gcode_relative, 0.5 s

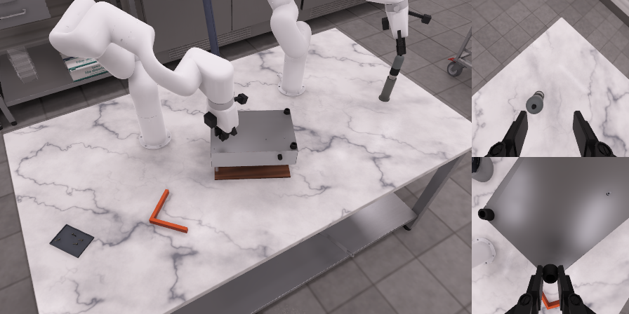R 360 -182 228, -14 7 -99, 95 30 -12, 21. L 326 621 277, 35 21 -91, 68 -72 10, 64. Camera 1109 -552 1049, -58 33 -75, 49 87 0

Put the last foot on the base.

T1 G91 G1 X-2.7 Y-23.9 Z-15.2 A-3.2 B-7.2 C4.1 S0.0
T2 G91 G1 X-5.0 Y21.7 Z-10.5 A0.9 B5.3 C5.9 S63.5
